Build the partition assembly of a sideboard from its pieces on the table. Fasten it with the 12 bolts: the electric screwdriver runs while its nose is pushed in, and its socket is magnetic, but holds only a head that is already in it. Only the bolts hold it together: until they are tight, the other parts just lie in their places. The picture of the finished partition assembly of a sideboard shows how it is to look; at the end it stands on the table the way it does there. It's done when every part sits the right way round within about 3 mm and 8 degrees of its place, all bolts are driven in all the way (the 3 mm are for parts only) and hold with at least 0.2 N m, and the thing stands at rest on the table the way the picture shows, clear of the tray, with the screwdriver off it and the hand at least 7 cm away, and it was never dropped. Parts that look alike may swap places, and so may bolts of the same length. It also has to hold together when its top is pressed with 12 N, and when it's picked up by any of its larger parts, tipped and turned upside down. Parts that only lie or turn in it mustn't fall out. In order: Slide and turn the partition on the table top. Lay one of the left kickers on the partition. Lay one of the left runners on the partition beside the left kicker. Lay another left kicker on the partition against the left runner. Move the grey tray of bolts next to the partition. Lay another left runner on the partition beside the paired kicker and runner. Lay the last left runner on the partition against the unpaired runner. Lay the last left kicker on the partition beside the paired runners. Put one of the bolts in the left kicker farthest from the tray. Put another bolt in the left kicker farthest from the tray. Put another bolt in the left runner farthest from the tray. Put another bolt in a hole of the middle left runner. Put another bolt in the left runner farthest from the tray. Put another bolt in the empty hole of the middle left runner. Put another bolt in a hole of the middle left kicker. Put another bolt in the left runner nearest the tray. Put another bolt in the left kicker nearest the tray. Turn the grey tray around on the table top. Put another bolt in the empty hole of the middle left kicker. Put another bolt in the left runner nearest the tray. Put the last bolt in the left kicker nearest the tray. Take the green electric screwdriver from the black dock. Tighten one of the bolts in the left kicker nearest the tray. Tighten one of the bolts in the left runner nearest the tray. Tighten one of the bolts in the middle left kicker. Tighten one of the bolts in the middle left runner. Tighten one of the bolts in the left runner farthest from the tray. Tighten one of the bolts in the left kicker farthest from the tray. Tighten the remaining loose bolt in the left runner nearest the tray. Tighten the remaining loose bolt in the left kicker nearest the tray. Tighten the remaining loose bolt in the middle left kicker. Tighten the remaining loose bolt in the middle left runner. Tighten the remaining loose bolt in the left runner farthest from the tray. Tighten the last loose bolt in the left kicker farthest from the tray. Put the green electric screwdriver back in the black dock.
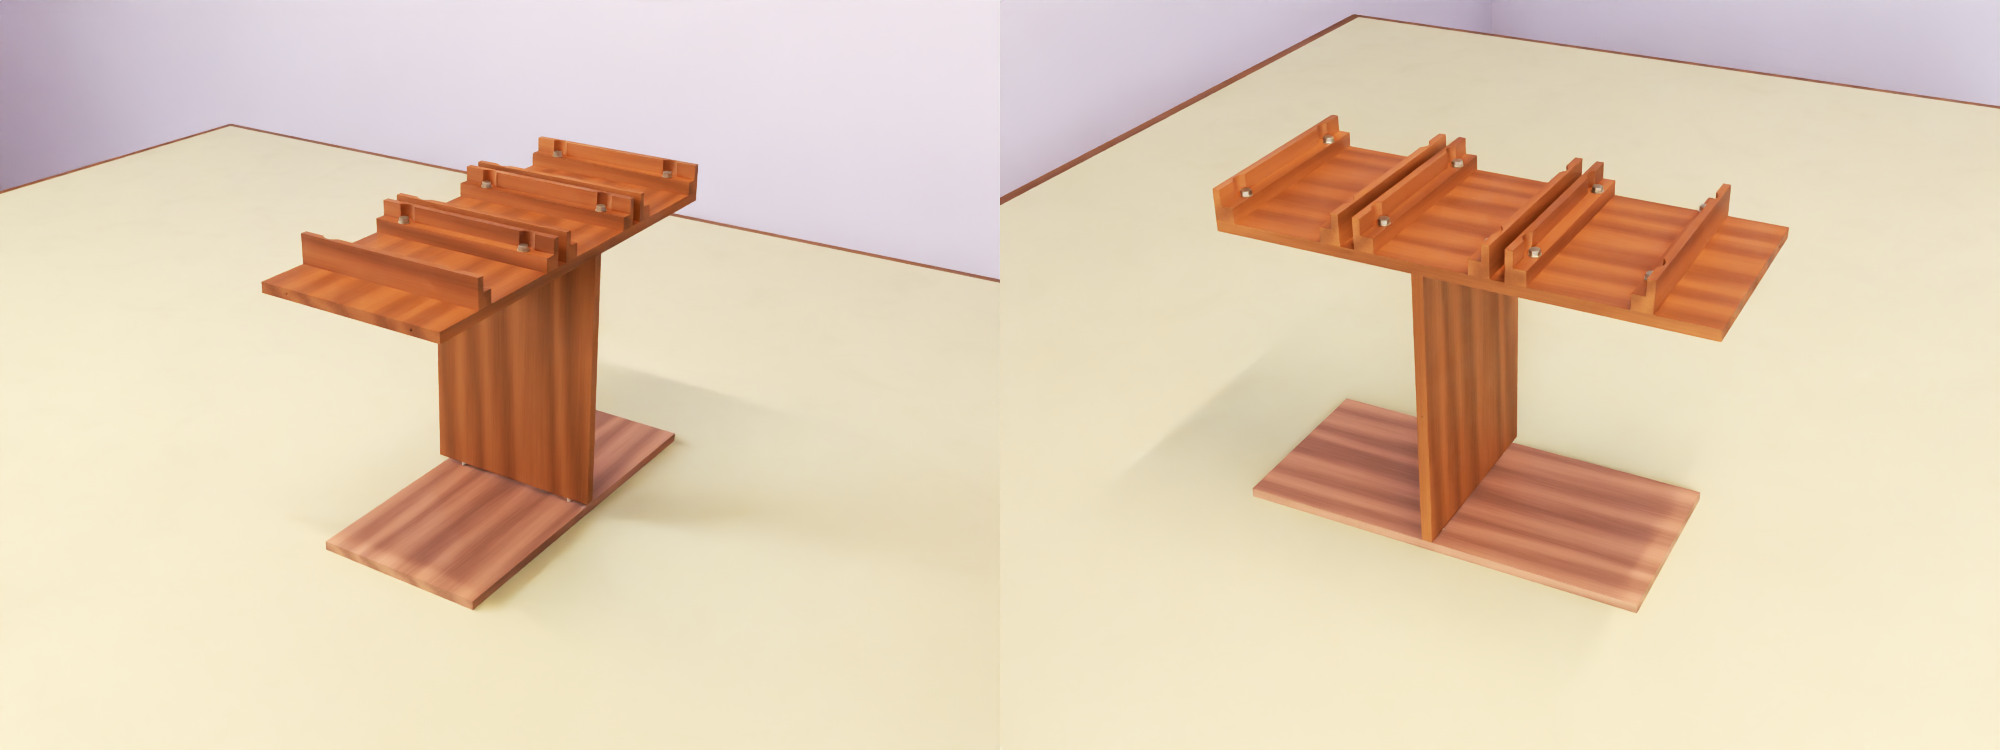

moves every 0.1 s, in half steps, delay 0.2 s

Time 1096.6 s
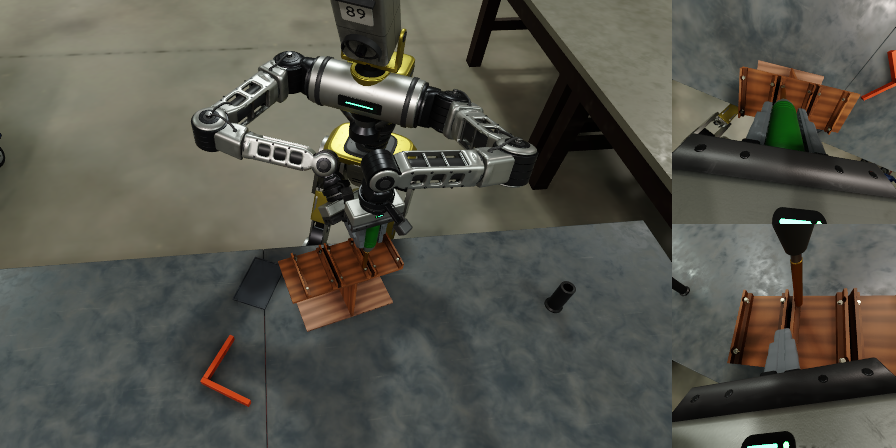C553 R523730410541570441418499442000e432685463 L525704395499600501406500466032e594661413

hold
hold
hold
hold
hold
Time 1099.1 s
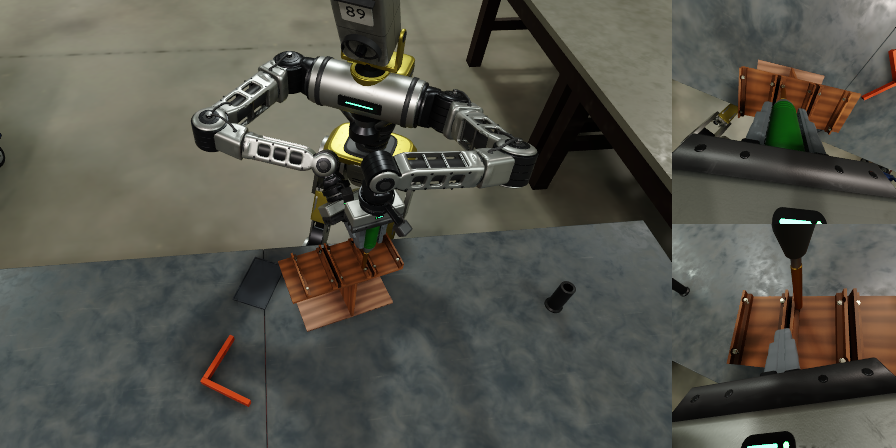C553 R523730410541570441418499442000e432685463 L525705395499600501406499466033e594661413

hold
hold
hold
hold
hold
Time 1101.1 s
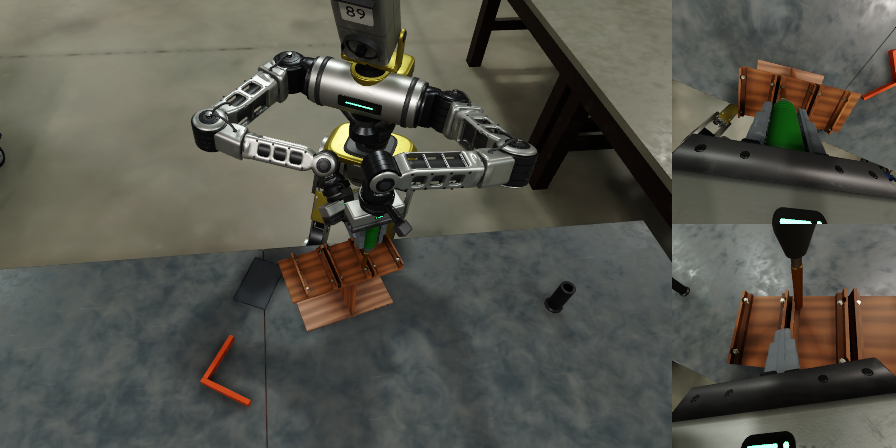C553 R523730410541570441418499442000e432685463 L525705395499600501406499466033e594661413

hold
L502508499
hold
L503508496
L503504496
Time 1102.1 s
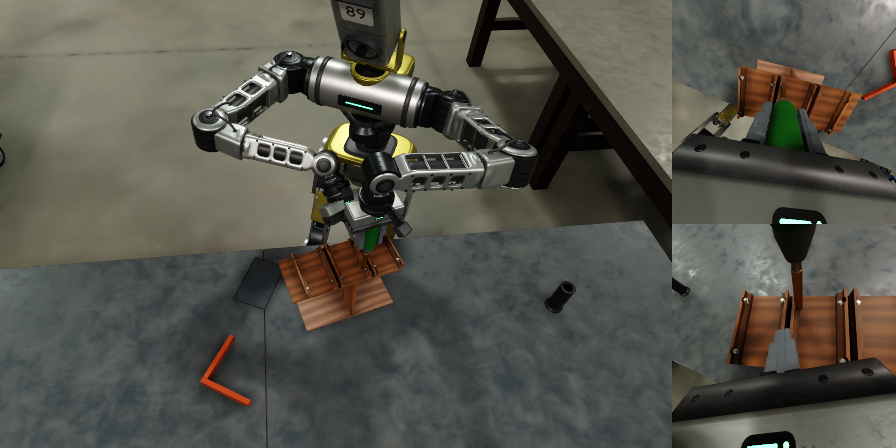C553 R523730410541570441418499442000e432685463 L525706395499600501406499466033e594662413

L503506496
hold
hold
L501506497
hold
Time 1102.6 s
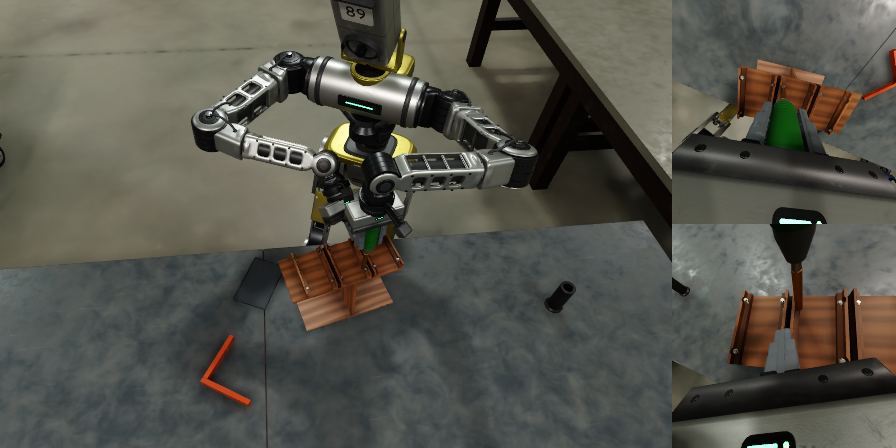C553 R523730410541570441418499442000e432685463 L525706395499600501406499466033e594662413

L503508496
hold
hold
hold
L502508499
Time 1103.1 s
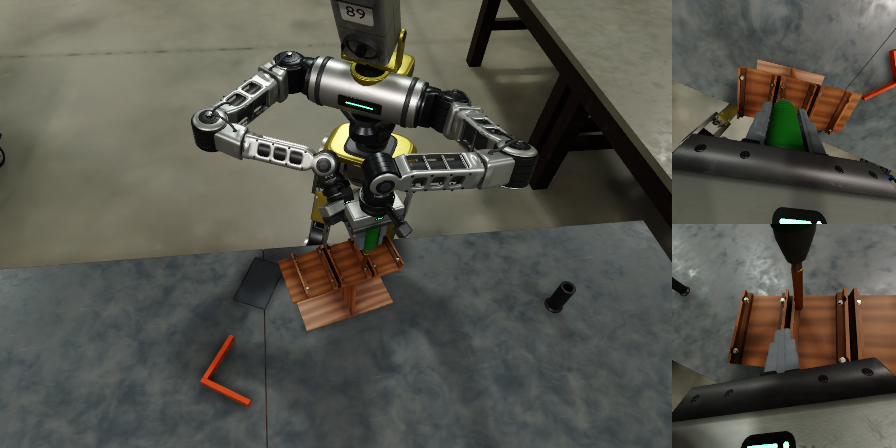C553 R523730410541570441418499442000e432685463 L525706395499600501406499466033e594662413

hold
L504508498
hold
hold
hold
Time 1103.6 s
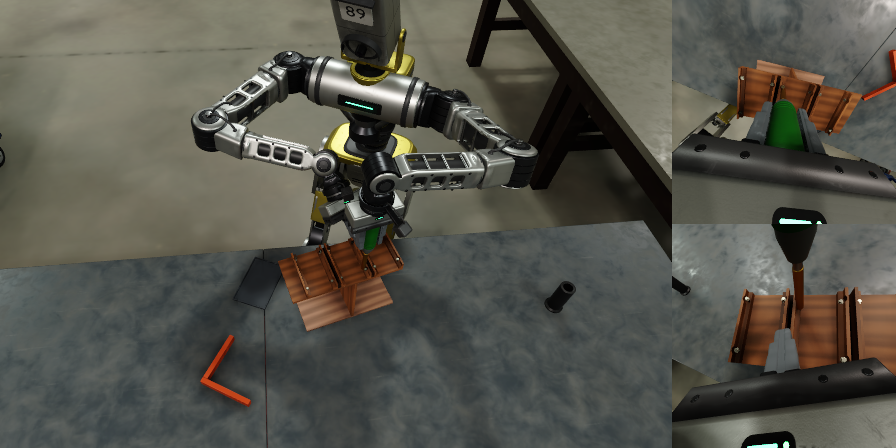C553 R523730410541570441418499442000e432685463 L525706395499600501406499466033e594662413

hold
L503510496
hold
hold
hold
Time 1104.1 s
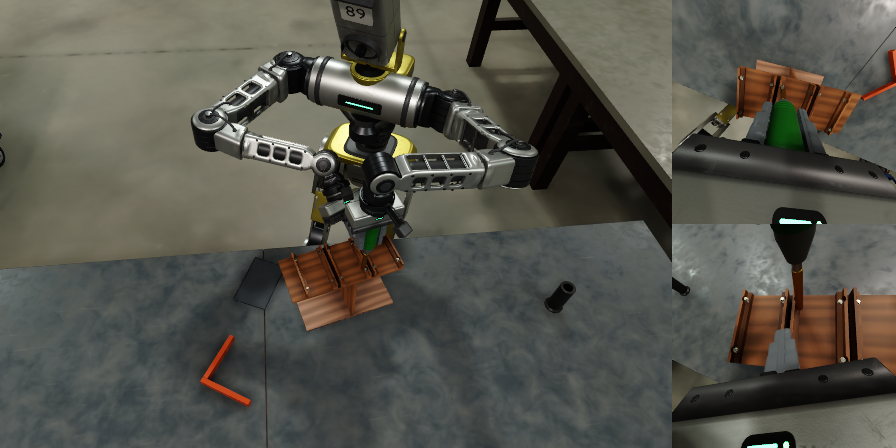C553 R523730411542570442419500442000e432685463 L525706395498600500406498466033e595662413

L502510499
hold
hold
R501500493500500500514 L501500497500500500500
R497500495500500500505
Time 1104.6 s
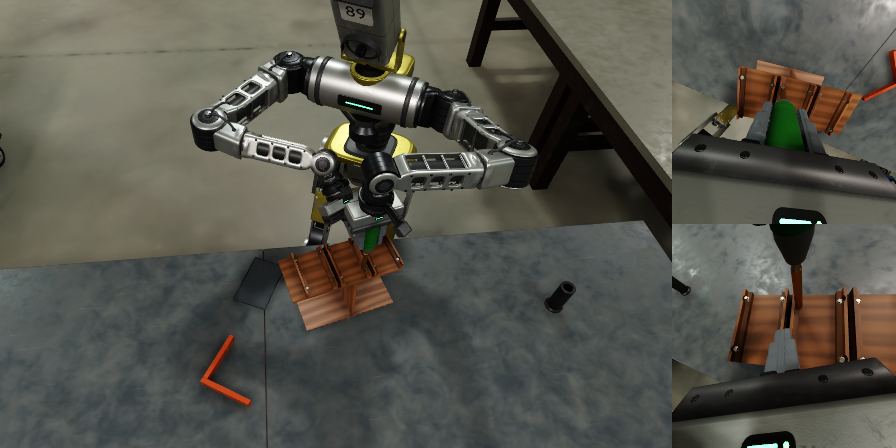C553 R523730411542569442419500442000e431685464 L525706395498600500406499466033e594662413

hold
hold
hold
hold
hold
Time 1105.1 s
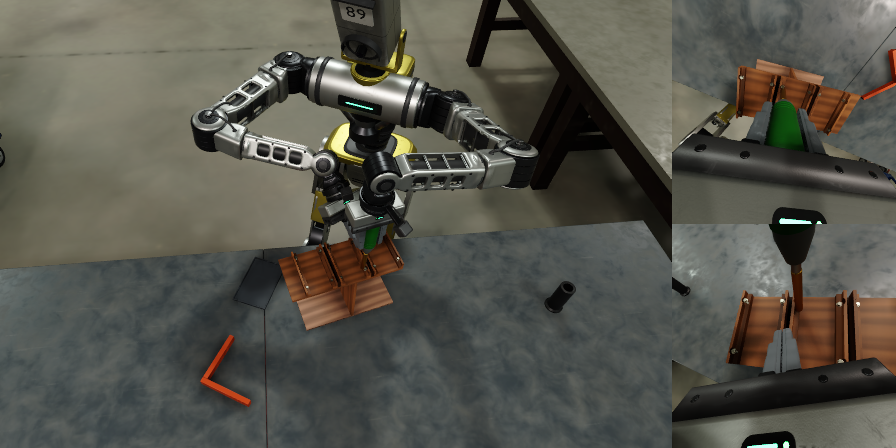C553 R523730410541569441419499442000e431685463 L525706395498600501406498466033e594662413

hold
hold
hold
hold
hold
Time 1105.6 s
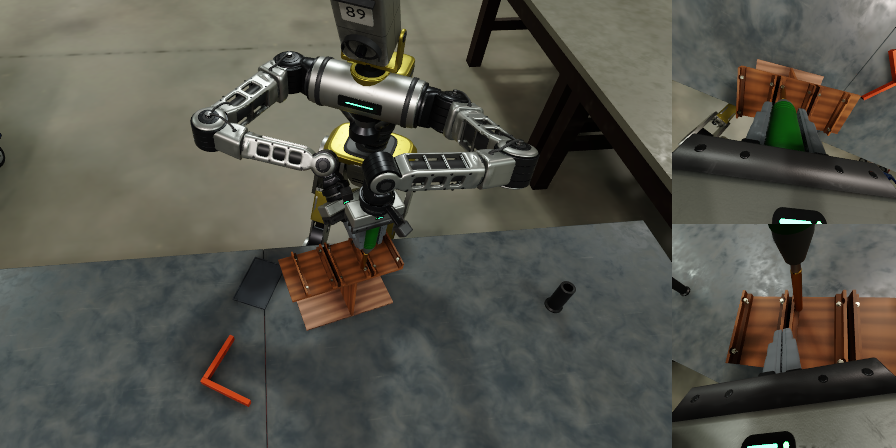C553 R523730410541570441419499442000e431685463 L525706395498600501406499466033e594662413

hold
hold
hold
hold
hold
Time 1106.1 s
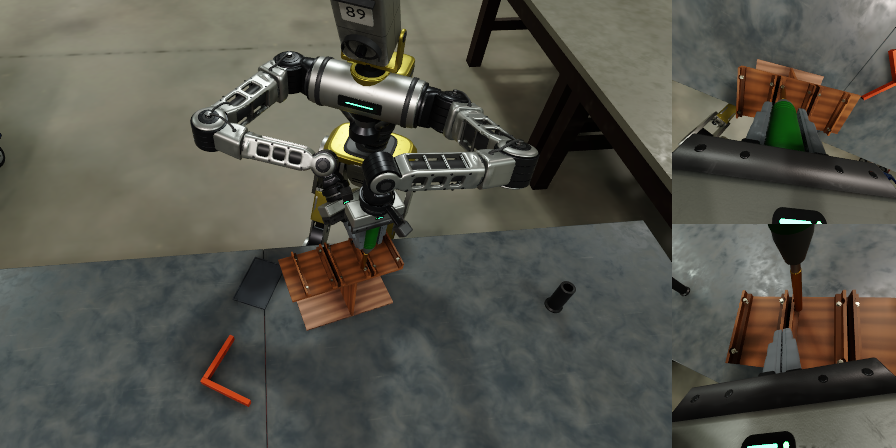C553 R523730410541570441419499442000e431685463 L525706395498600501406499466033e594662413

hold
hold
hold
hold
hold
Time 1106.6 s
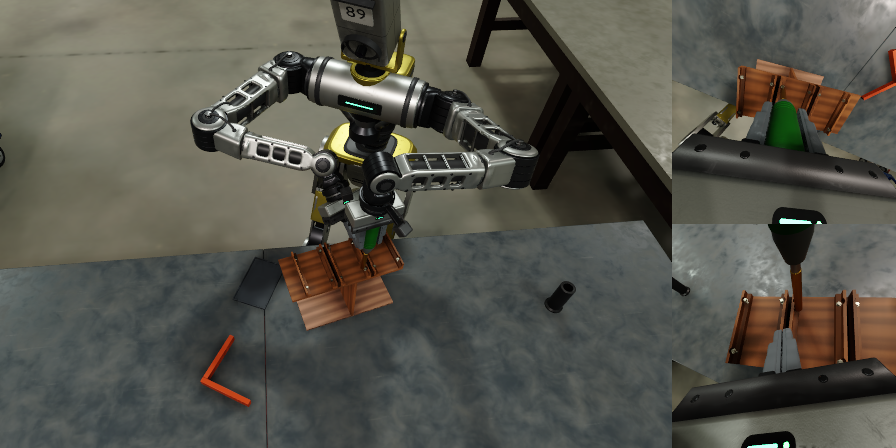C553 R523730410541570441419499442000e431685463 L525706395498600501406499466033e594662413

hold
hold
hold
hold
hold
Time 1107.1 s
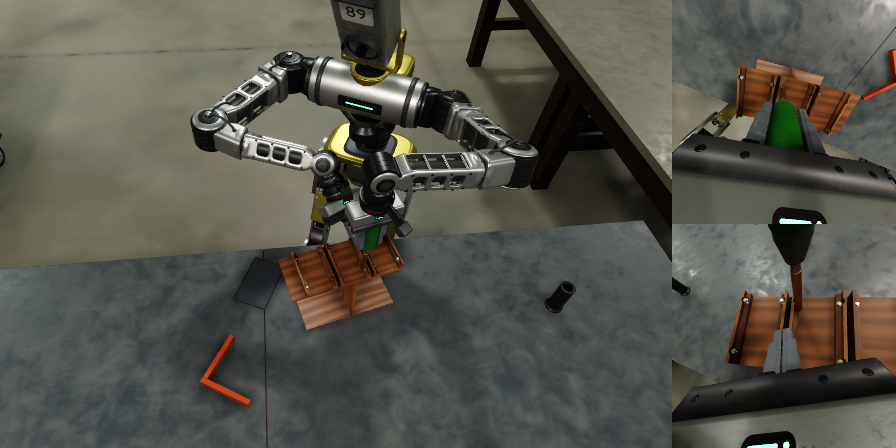C553 R523730410541570441419499442000e431685463 L525706395498600501406499466033e594662413

hold
hold
hold
hold
hold
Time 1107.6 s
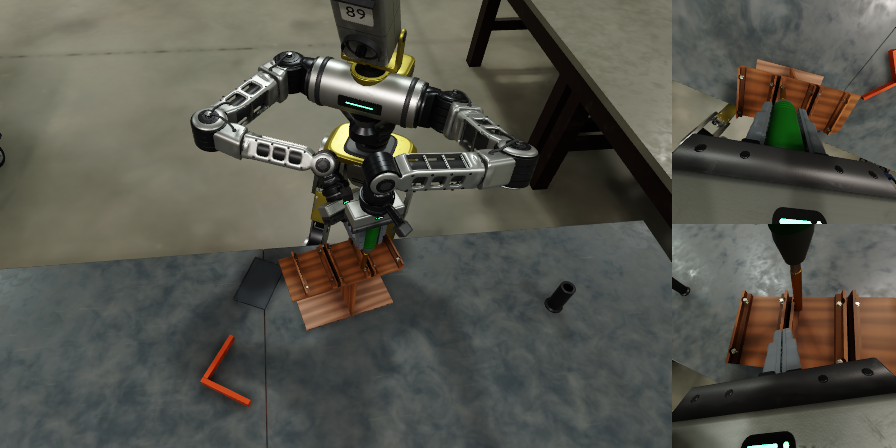C553 R523730410541570441419499442000e431685463 L525706395498600501406499466033e594662413

hold
hold
hold
hold
hold
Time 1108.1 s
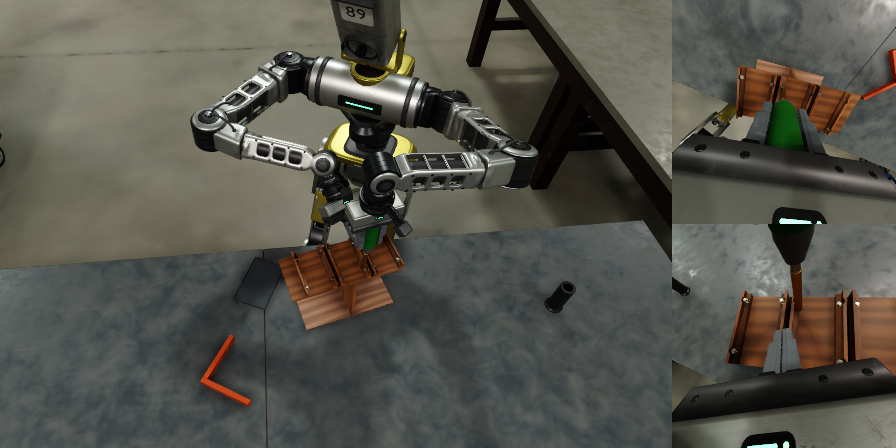C553 R523730410541570441419499442000e431685463 L525706395498600501406499466033e594662413

hold
hold
hold
hold
hold
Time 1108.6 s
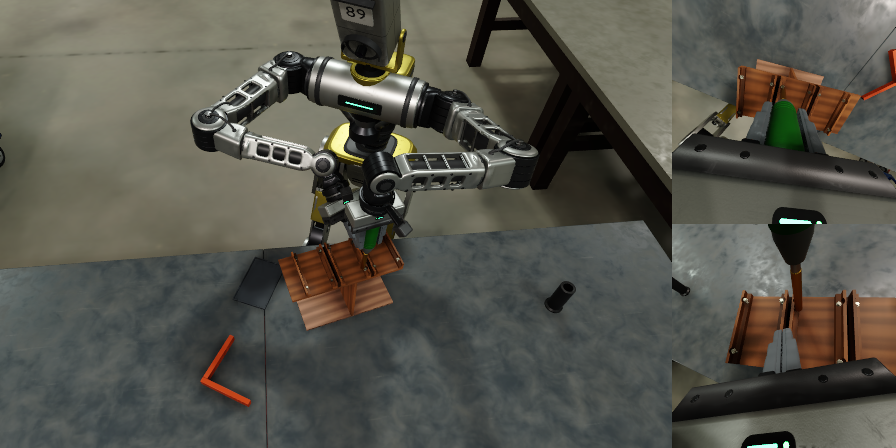C553 R523730410541570441419499442000e431685463 L525706395498600501406499466033e594662413

hold
hold
hold
hold
hold
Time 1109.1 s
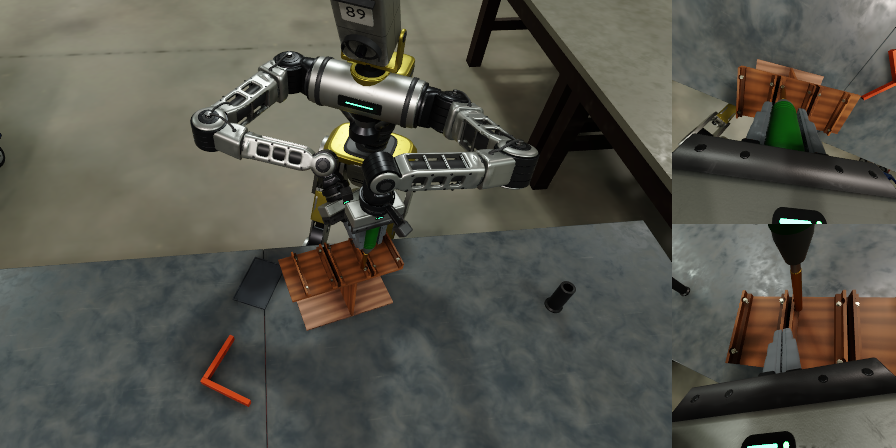C553 R523730410541570441419499442000e431685463 L525706395498600501406499466033e594662413

hold
hold
hold
hold
hold
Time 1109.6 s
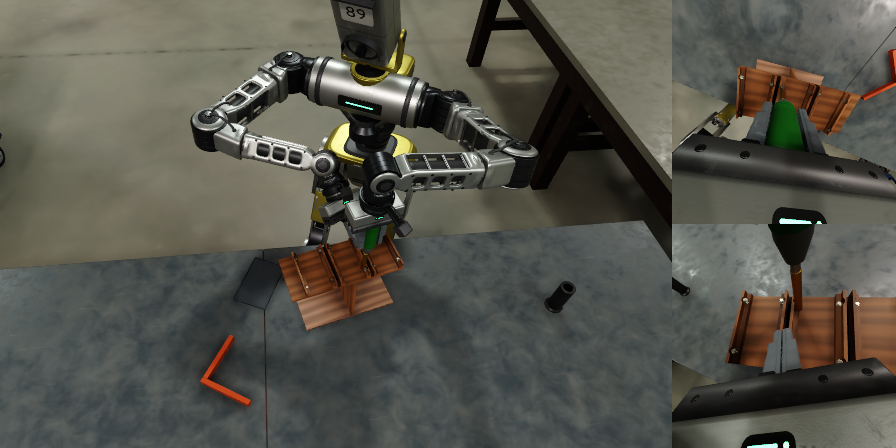C553 R523730410541570441419499442000e431685463 L525706395498600501406499466033e594662413

hold
hold
hold
hold
hold
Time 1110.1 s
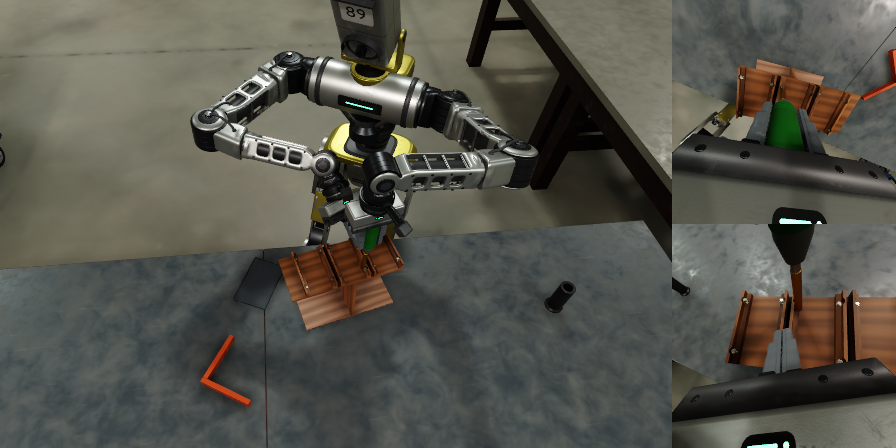C553 R523730410541570441419499442000e431685463 L525706395498600501406499466033e594662413

hold
hold
hold
hold
hold
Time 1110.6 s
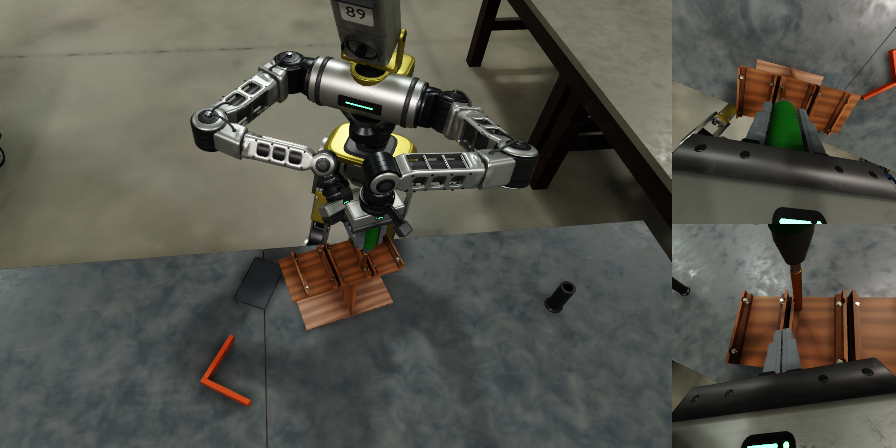C553 R523730410541570441419499442000e431685463 L525706395498600501406499466033e594662413

hold
hold
hold
hold
hold
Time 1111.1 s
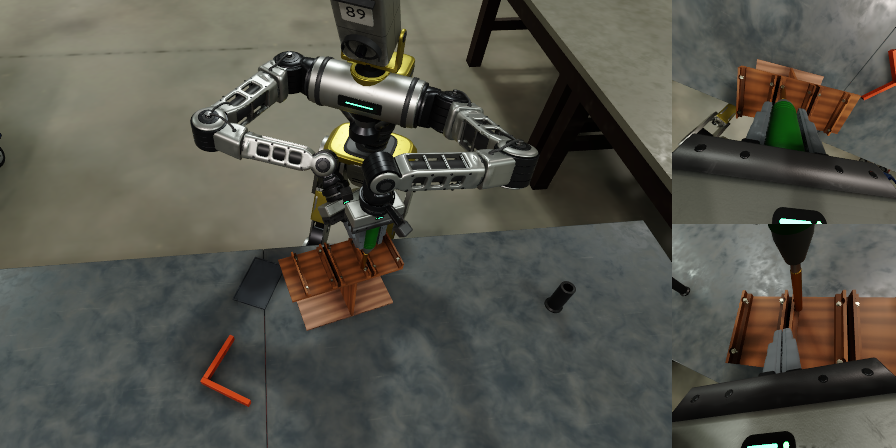C553 R523730410541570441419499442000e431685463 L525706395498600501406499466033e594662413

hold
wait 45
R500504500
R500506500
R500508500
R500510500
